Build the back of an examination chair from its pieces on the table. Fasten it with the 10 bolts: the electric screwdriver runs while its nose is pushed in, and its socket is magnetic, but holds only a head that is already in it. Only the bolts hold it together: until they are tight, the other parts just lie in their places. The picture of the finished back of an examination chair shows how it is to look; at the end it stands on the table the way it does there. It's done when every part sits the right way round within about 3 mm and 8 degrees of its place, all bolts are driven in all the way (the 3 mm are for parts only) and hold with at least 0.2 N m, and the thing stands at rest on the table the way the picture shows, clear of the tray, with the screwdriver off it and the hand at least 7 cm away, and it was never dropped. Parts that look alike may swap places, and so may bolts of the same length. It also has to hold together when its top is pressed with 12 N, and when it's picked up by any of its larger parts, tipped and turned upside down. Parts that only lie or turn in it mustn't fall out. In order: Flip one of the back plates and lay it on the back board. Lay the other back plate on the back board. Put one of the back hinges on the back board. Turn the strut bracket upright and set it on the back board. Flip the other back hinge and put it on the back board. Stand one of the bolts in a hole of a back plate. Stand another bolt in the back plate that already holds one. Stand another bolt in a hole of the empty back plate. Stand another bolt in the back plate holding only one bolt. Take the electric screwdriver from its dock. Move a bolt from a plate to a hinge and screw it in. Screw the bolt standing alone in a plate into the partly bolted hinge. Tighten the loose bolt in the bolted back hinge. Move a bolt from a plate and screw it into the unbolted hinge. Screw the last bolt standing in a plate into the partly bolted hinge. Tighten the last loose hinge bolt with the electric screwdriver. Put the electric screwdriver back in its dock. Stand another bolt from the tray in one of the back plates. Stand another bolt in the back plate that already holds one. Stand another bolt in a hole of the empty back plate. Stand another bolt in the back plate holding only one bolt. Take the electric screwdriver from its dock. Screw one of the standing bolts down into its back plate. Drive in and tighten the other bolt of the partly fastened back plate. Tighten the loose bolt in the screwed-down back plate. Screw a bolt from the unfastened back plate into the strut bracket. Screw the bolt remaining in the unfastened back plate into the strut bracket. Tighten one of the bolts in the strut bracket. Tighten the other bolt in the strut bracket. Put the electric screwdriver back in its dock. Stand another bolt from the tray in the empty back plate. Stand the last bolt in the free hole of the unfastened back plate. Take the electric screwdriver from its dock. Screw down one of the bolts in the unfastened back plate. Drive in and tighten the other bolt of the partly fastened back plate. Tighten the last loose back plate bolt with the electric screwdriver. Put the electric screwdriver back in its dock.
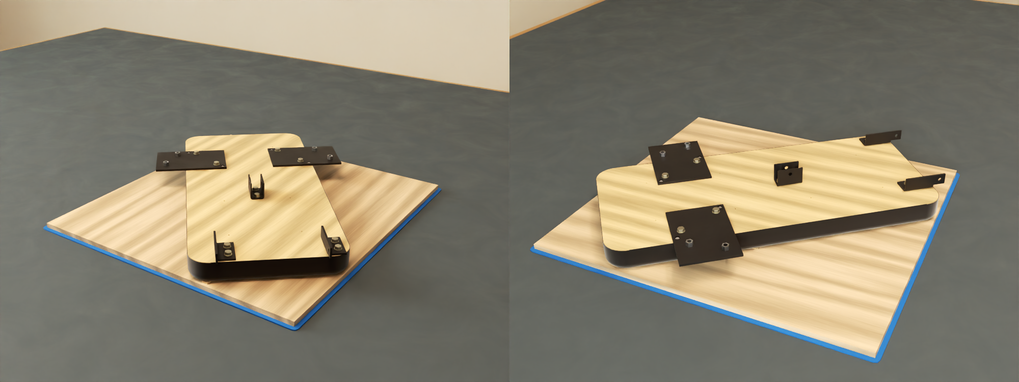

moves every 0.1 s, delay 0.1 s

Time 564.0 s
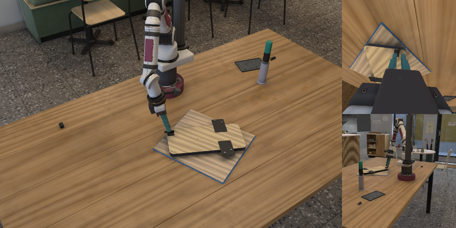C541 R498746518527596500487504599011

R488490499
R491493499
R494495500
R497498500
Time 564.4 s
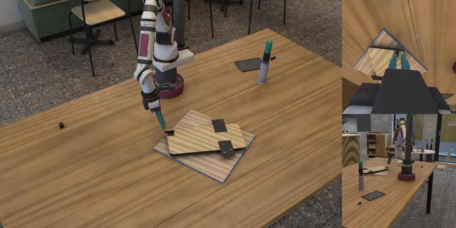C541 R493741517527596500487504599011

hold
hold
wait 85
R499496500
R498491500500499500522
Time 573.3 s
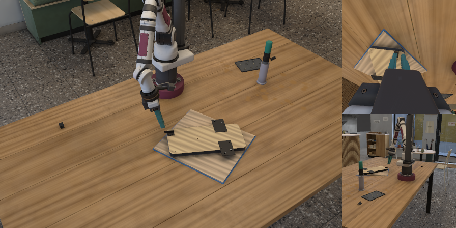C541 R492740517527596500487504599011

R491487497499499501500
R482485494497499503500
R470489491496498505500
R459495488495496506500
